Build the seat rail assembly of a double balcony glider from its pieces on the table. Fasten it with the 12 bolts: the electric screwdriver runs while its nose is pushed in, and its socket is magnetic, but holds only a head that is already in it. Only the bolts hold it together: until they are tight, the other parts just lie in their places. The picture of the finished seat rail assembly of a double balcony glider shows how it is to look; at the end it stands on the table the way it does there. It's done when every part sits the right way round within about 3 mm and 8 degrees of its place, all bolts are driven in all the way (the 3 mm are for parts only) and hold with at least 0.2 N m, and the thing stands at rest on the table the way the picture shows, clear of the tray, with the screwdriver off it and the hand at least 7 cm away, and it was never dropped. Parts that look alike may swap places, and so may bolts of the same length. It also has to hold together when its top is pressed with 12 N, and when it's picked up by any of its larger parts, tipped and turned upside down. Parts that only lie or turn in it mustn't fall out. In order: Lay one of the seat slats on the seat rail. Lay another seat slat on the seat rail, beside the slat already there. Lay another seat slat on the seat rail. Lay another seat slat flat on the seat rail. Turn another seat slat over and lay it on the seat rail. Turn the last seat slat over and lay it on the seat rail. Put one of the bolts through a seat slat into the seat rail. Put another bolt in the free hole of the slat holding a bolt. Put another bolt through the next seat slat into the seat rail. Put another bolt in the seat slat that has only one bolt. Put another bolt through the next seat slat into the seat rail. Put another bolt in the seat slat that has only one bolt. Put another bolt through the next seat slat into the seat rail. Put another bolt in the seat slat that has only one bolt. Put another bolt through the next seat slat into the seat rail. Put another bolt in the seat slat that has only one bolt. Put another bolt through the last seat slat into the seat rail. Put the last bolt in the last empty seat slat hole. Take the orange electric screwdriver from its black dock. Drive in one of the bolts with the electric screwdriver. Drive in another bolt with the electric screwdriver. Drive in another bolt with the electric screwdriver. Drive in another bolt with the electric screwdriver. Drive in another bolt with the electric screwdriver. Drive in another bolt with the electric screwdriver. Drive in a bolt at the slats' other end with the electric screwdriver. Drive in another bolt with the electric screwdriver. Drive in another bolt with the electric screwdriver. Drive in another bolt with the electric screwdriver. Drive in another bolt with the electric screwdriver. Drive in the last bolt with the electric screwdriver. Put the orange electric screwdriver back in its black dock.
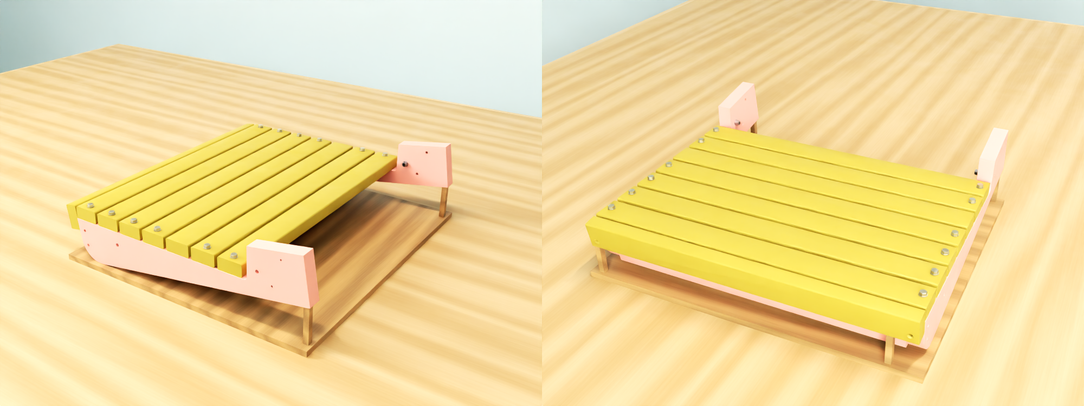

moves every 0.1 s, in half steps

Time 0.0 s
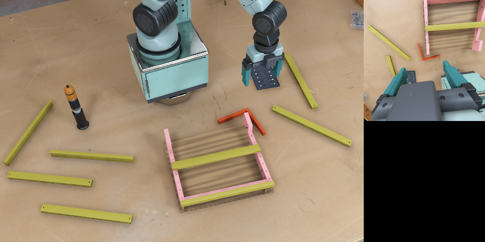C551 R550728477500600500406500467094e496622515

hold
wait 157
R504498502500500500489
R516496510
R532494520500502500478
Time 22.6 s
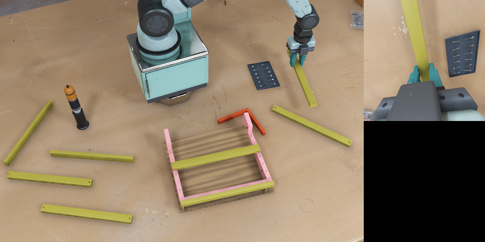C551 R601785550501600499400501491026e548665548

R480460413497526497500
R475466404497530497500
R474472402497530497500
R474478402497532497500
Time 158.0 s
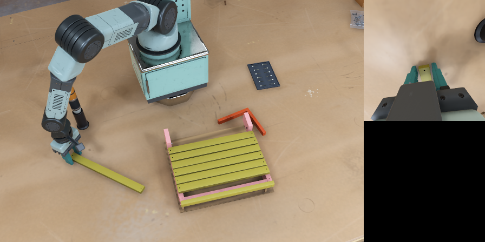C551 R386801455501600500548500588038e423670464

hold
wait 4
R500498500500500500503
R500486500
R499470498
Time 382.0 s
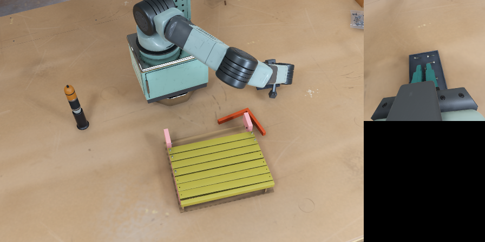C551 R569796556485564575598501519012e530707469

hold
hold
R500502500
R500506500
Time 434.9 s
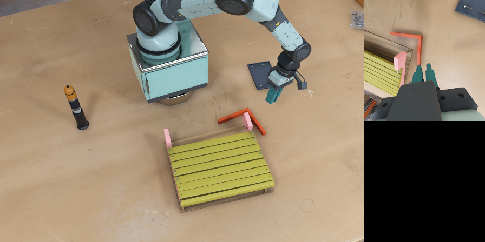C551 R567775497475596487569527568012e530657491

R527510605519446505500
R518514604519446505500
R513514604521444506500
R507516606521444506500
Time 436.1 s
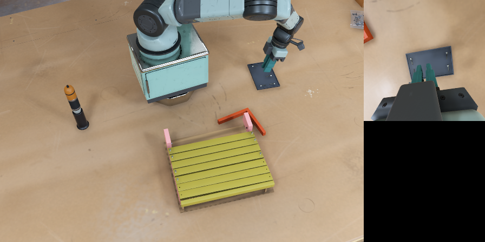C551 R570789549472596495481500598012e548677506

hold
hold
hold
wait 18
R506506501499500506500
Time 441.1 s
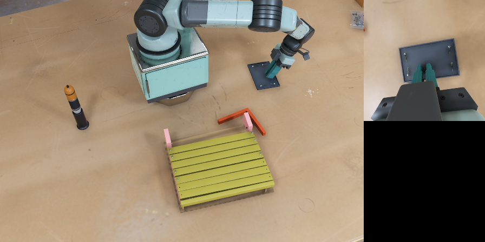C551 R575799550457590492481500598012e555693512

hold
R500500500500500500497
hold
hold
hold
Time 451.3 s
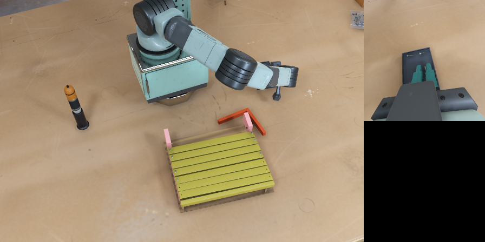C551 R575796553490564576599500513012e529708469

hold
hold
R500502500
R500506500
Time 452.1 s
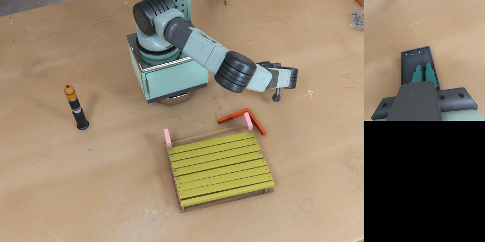C551 R575798553490564576599500513012e529711469

R500506500
R500506500
R500500500
hold
hold
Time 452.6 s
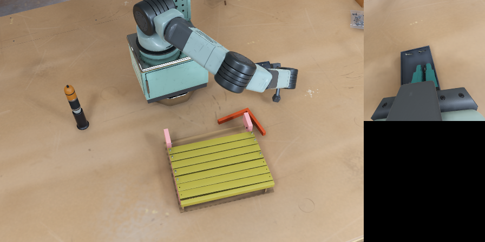C551 R575798553490564576599500513012e529711469

hold
hold
hold
R500500500500500500497
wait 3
R500500500500500500497
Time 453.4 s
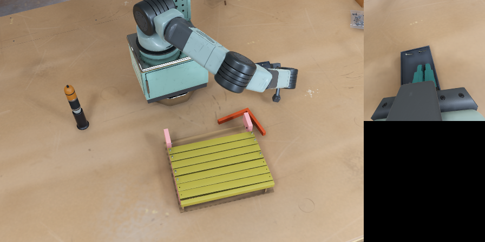C551 R575798553490564576599500513008e529711469

hold
hold
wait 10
R500496500
R500484500
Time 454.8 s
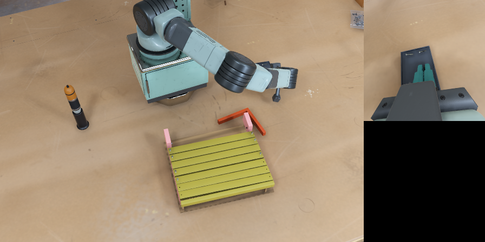C551 R575797553490564576599500513006e529711469

R502470499498502501500
R504456486494504502500
R509450470487510506500
R518454444478518511500
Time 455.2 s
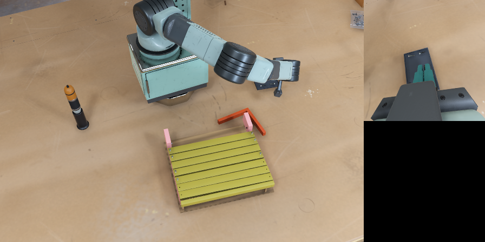C551 R576788548492569572600504507006e528701468

R523464424472524513500
R526468409467528517500
R523472398464532519500
R519480394462532521500
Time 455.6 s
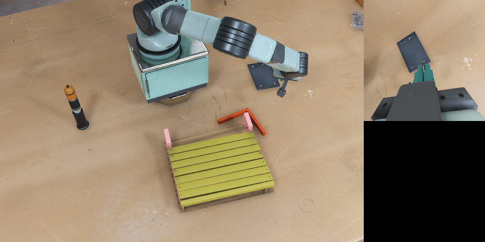C551 R582782528496584554597515483006e527681472

R511488397464532519500
R507490396465534521500
R502490392465534521500
R498492393465532521500
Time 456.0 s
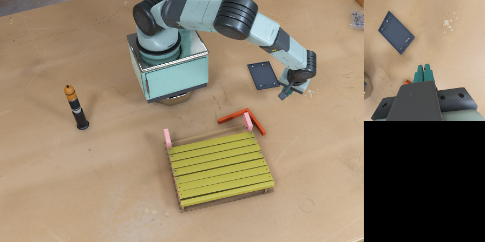C551 R583779505493595532587521455006e528669479

R492494395467534522500
R485494393466534525500
R479494393466534525500
R475500394468532524500
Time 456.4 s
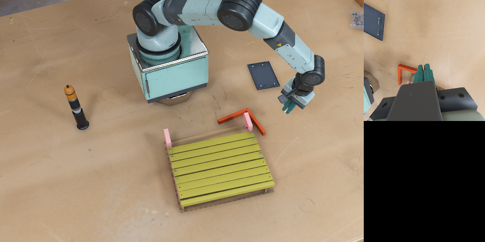C551 R580778483482598512569521430006e531665484

R470502395469532523500
R464502393471532524500
R459498397471532524500
R458498402471532524500
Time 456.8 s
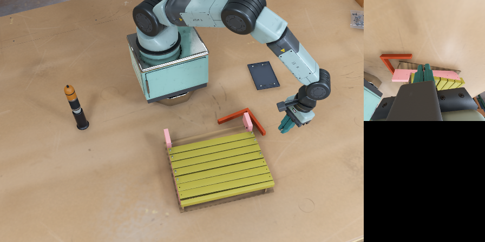C551 R572778461467594497547514413006e534669486

R458500408472530526500
R460500419475526523500
R459502428478522521500
R464502444483518517500
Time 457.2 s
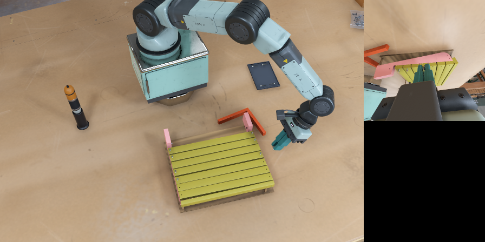C551 R564778444451586489528504404006e537677484

R474504459487514513500
R481504471491510508500
R489506480494506505500
hold
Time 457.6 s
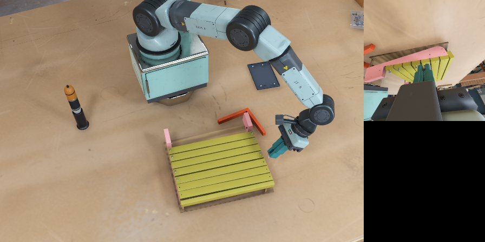C551 R560779438445583488521500402006e538682483

hold
hold
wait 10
R496502498
R485506494
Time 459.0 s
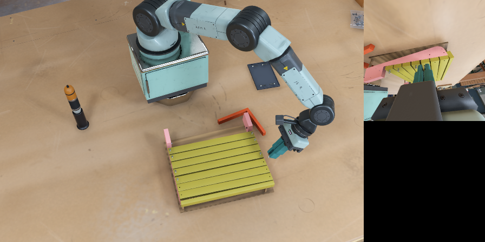C551 R560779438445583488521500402006e538682483

R478508492
R481510492
R489510496
R495506497
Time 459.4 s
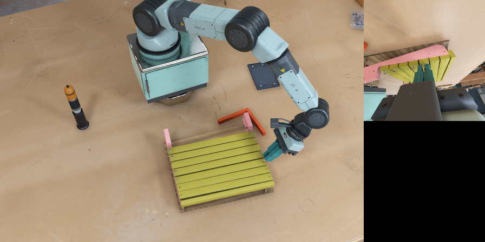C551 R556781437445583488521500402006e537682482

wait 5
R501500502
hold
R501502502
R500504500
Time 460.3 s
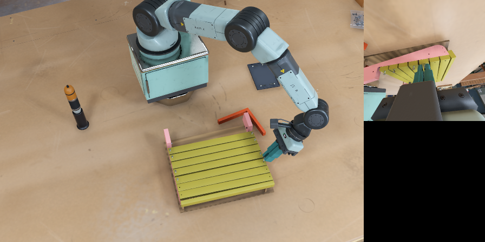C551 R556782437445583488521500402006e537682482

R500506500
hold
R500504500
R500504500
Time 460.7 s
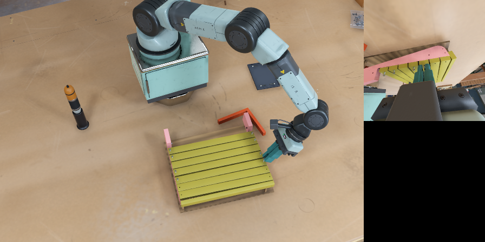C551 R556783437445583488521500402006e537683482

R500508500
R502510499
R500512500
R500510500
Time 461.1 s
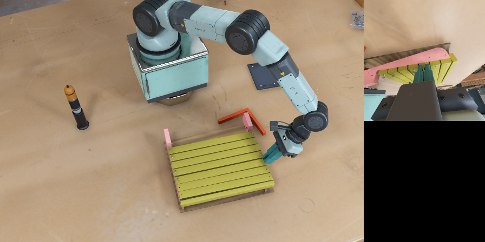C551 R556785437445583488521500402006e537684481

hold
hold
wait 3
R500500500500500500505
hold
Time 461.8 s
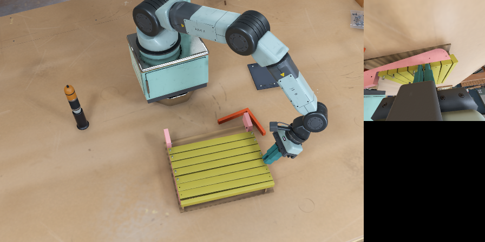C551 R556785437445583488521500402011e537685481

hold
hold
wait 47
R501496502
R505482503
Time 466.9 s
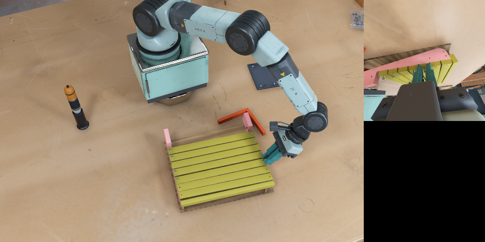C551 R556784437445583488521500402011e537685481

R514474507502500499500
R521474516502500493500
R531482531506500485500
R544490554511500475500
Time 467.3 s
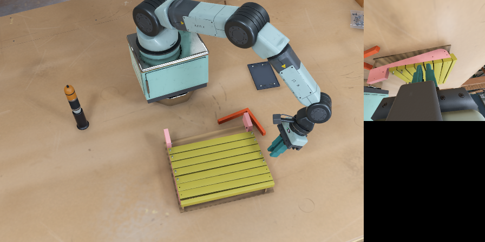C551 R562780442452587490522501402011e537679483

R553496570515502467500
R556498584519502463500
R554498590521500462500
R552498595520500465500
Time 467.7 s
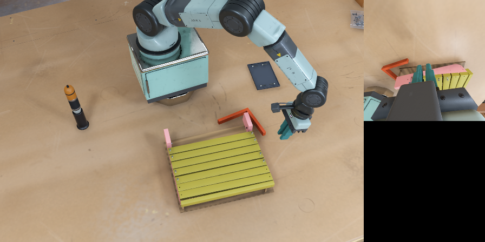C551 R573779461476597503522509403011e532669484

R549498597521502469500
R549496600522502474500
R545496602521500475500
R540500602519500479500
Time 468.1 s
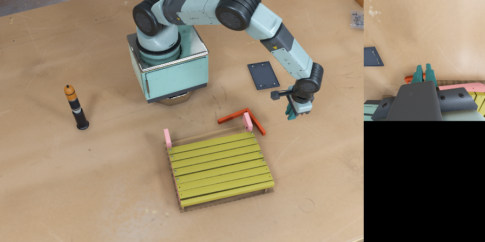C551 R583779482495598518524518405011e529664484

R531504601517500483500
R525506606516500484500
R521504610514500486500
R513502611511498488500
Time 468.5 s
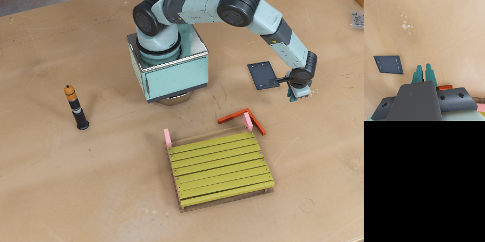C551 R588780504505596528527526407011e530663486

R508500610508498491500
R504502606505498493500
R502504600503500495500
R493504602501500494500
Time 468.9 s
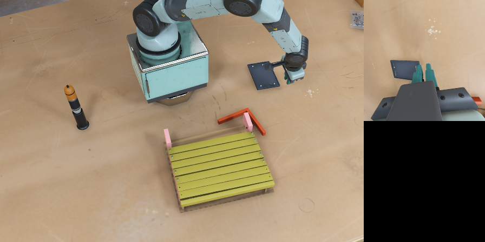C551 R589780527510595531529527408011e534661494

R488506598496498493500
R487508601494498492500
R485510601489500493500
R476510603485500491500
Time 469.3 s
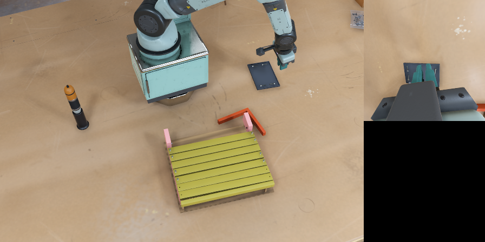C551 R585782548515596525531520407011e540656512

R472512595484500490500
R472514585483500488500
R475518570483500488500
R481520552485502491500
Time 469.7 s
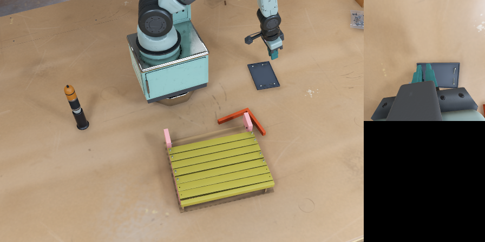C551 R579786565522596514532506405011e541652542

R485522538488502492500
R492518522492500494500
R496512511
R499506506497500500500
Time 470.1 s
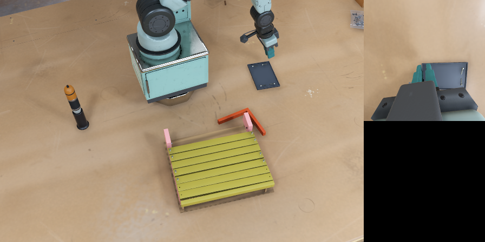C551 R578789569526596509531501405011e540654556

R500502500
hold
hold
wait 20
R496506498502500496500
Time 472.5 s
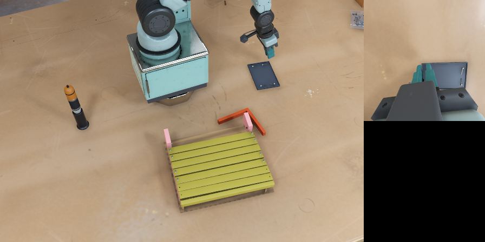C551 R578789570526596508531500405011e540655557

R490510498504500489500
R483516496506498485500
R481520495508498481500
R482524494506498482500
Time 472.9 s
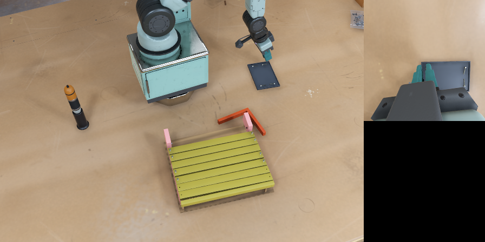C551 R575792569536593512532500405011e542657556

R488524495504498486500
R495520497
R497516500
hold
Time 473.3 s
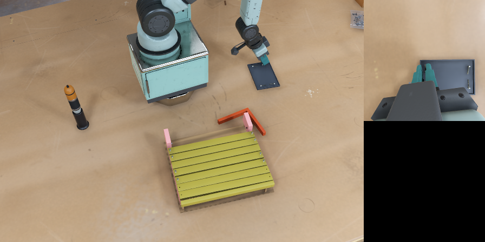C551 R573796568541590514533500406011e545662556

hold
R500500500
hold
Re504502486
hold
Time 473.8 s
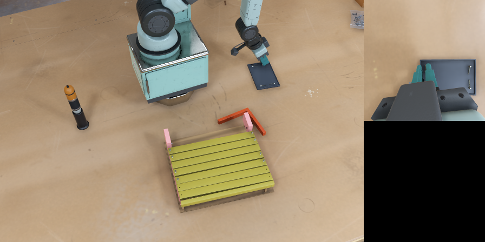C551 R573797568541590514533500406011e545663555

hold
R500502500
R500506500
R500506500
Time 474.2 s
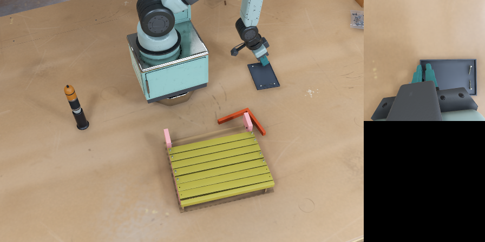C551 R573798568541590514533500406011e546663555

R500504500
R502502499
R502500496
R502500493
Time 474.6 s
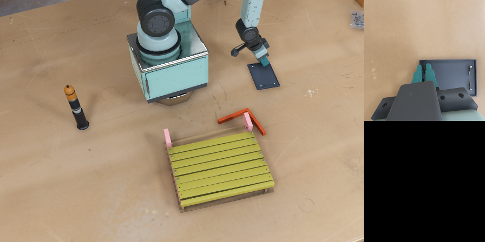C551 R573798568541590514533500406011e546664554

R502500493
R502500496
hold
R500502500
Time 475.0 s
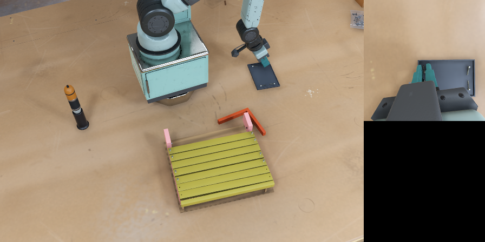C551 R574798567541590514533500406011e546664553

R500504500
R500506500
R500506500
R500506500
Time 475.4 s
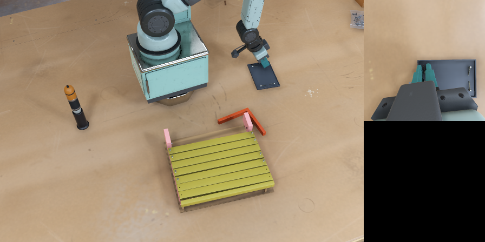C551 R574799567541590514533500406011e547665553

R500506500
hold
R500500500
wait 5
R500500500500500500497
hold
hold
